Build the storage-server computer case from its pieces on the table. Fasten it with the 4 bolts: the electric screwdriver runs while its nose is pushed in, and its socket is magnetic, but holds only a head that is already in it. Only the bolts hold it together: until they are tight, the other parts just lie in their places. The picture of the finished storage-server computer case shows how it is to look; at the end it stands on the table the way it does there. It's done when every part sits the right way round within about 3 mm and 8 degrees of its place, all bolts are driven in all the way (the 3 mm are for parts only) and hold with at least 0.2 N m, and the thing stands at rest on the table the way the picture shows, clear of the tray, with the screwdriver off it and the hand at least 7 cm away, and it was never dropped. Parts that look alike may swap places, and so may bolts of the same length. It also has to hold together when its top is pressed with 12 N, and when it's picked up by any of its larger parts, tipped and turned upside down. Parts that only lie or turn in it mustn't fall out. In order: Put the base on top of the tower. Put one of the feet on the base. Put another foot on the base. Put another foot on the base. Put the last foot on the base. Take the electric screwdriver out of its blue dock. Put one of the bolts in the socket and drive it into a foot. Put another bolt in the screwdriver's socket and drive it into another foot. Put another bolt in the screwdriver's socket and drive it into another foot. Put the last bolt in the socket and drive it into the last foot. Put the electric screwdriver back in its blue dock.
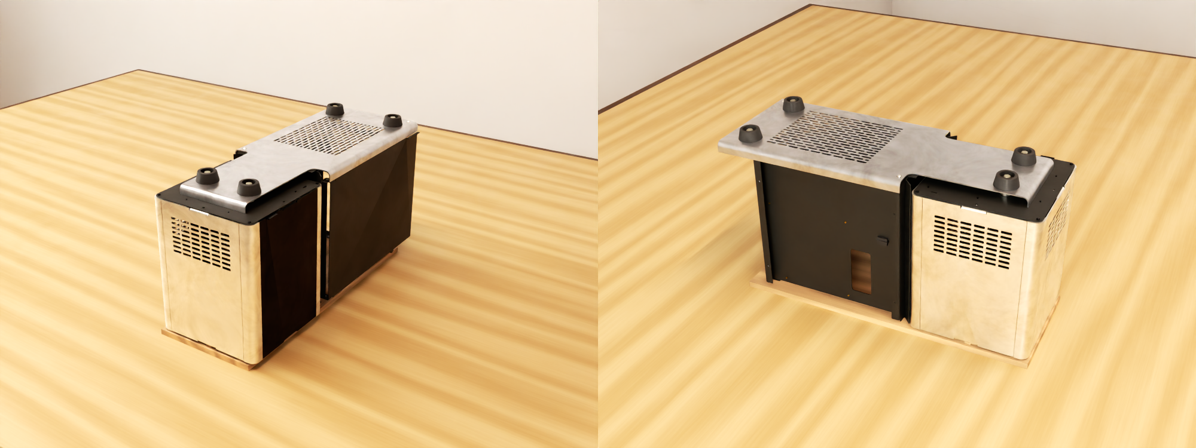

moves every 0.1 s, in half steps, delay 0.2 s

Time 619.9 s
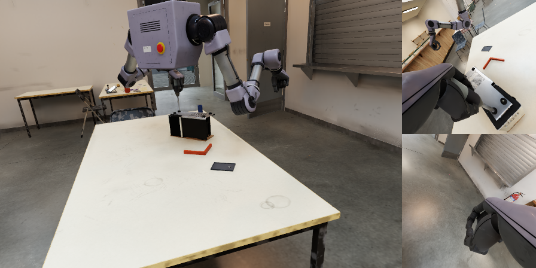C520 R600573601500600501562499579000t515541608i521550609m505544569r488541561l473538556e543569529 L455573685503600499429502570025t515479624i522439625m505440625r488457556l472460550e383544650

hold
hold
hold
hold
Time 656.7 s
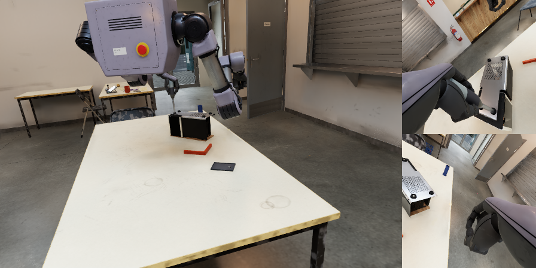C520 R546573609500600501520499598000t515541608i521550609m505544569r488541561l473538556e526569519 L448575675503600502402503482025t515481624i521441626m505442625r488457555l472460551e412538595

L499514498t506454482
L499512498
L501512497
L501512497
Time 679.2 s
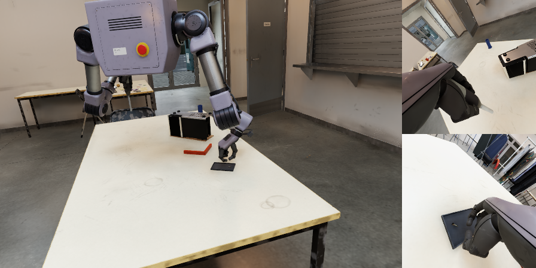C520 R524645544500600500406500466002t515534608i522559610m505544574r489540566l473537560e520569486 L385559641500600500480500402025t514482624i521443626m505442625r488457556l472460550e366566559

R501528478499498494500
R501518490
hold
hold
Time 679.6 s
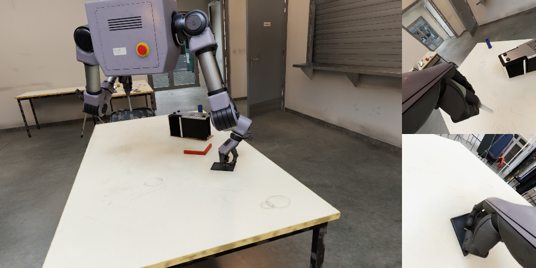C520 R524650539504600499407503464002t515534608i522559610m505544574r489540566l473537560e518570484 L385559641500600500480500402025t514482624i521443626m505442625r488457556l472460550e365565559

hold
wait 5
R500502500
R500504500
R500506500
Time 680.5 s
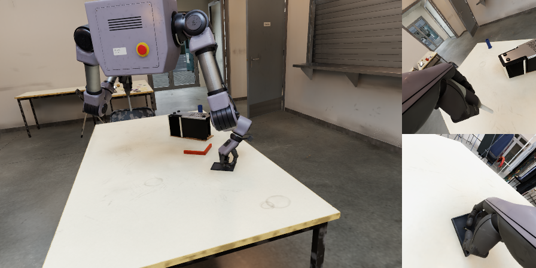C520 R525650539504600499407503464002t515534608i522559610m505544574r489540566l473537560e517570484 L385559641500600500480500402025t514482624i521443626m505442625r488457556l472460550e365565559

R498506501
R498506501
R500506500
R500500500
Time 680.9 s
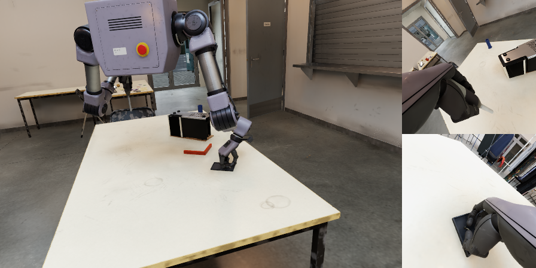C520 R524651538504600499407503464002t515535608i522558609m505544574r489540566l473537560e517570484 L385559641500600500480500402025t514482624i521443626m505442625r488457556l472460550e365565559

Ri500500501
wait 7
Ri500500501
hold
R500504500
hold
Rt500502500i500498501
Rt501502499i500498499
Rt501507497i499494497m500500498r500500498l500500498
Rt501512494i499490494m500500497r500500497
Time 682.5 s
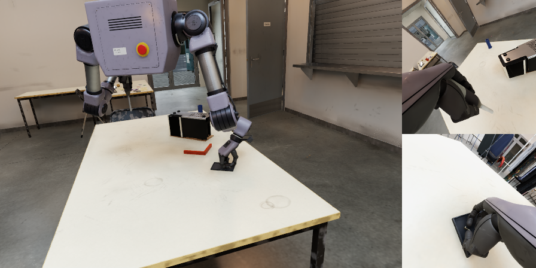C520 R524651538504600499407503464001t515535608i522557609m505544574r489540566l473537560e517570484 L385559641500600500480500402025t514482624i521443626m505442625r488457556l472460550e365565559

R501502502t501512494i499490494m500500497l500500497
R501502502t501508497i499493497m500500497r500500497
R500504500t502503500i500496499m500500497r500500497l500500498
Rt502502500i500497499m500500497l500500498
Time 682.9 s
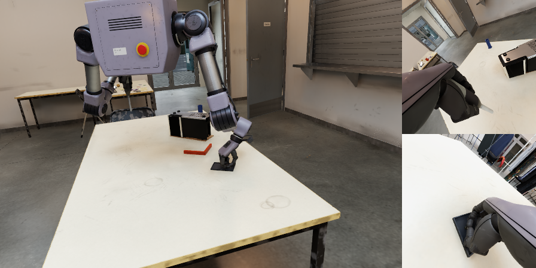C520 R525651538504600499407503464000t515541605i521552607m505544572r489540563l473537558e517570484 L385559641500600500480500402025t514482624i521443626m505442625r488457556l472460550e365565559

Rt502499501i500500501m500500497r500500497l500500498
Rm500500497l500500498
Rm500500497r500501498l500501498
Ri500499500m500500499r500501500l500501499
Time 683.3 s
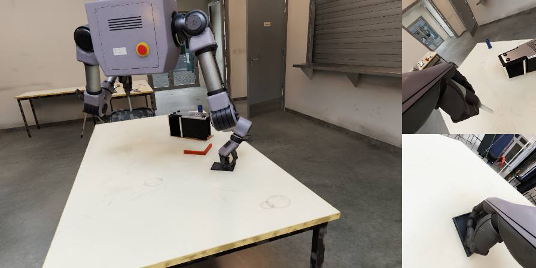C520 R525651538504600499407504464000t515541606i521552607m505544568r489540560l473537555e517570484 L385559641500600500480500402025t514482624i521443626m505442625r488457556l472460550e365565559

Rt501502500m500500502r500501502l500501501
hold
Rm500500503r500500502l500500502
hold
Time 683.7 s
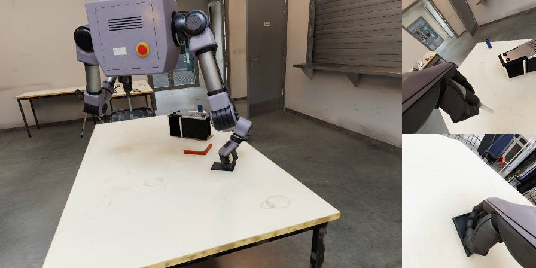C520 R525651538504600499407503464000t516540606i521552607m505544566r488541559l473538554e517570484 L385559641500600500480500402025t514482624i521443626m505442625r488457556l472460550e365565559

hold
hold
Rr500500501
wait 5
R500502500
Rm500500499r500500499
Ri500498499l500500499
R500500500m500500498r500500498
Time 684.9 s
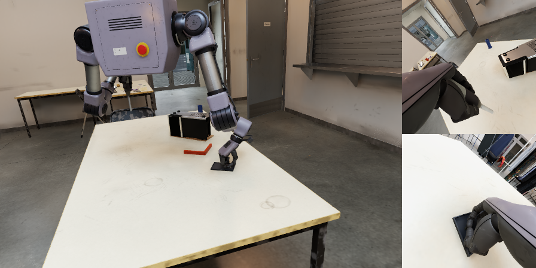C520 R525651538504600499407503464000t516540606i521552608m505544569r488541562l473538555e517570484 L385559641500600500480500402025t514482624i521443626m505442625r488457556l472460550e365565559

Rl500501498
R498498501m500500498r500500498
R498496501r500501498
R498492501m500500498l500500499
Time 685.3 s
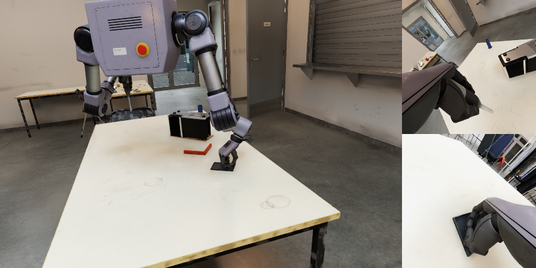C520 R525651538504600499407503464000t516540607i521552608m505544567r488541560l473539554e517570484 L385559641500600500480500402025t514482624i521443626m505442625r488457556l472460550e365565559

R502490499i500497499
R502492499r500500499
hold
Rt501502500
